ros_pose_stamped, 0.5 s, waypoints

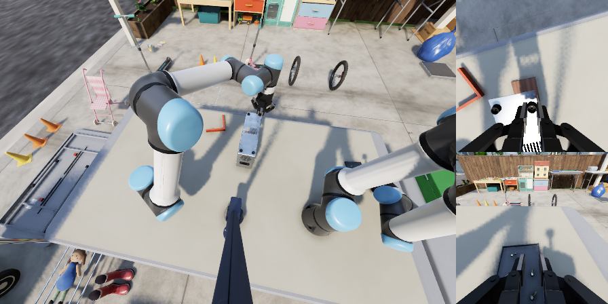R 347 -700 62, 88 3 -47, 3 -100 0, 22. L 542 -62 207, -1 0 -100, -26 -97 0, 15. Camera -95 12 846, 48 9 -87, 18 -98 0
right_pose: {position: {x: 0.3472, y: -0.7000, z: 0.0618}, orientation: {x: -0.856, y: -0.010, z: -0.516, w: 0.009}}
right_gripper: {position: 0.0220}
left_pose: {position: {x: 0.5419, y: -0.0617, z: 0.2067}, orientation: {x: 0.991, y: -0.130, z: -0.003, w: 0.000}}
left_gripper: {position: 0.0147}

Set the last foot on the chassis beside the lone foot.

right_pose: {position: {x: 0.3451, y: -0.7015, z: 0.0381}, orientation: {x: -0.857, y: -0.008, z: -0.515, w: 0.006}}
left_pose: {position: {x: 0.5420, y: -0.0614, z: 0.2068}, orientation: {x: 0.992, y: -0.130, z: -0.003, w: 0.000}}
left_gripper: {position: 0.0004}
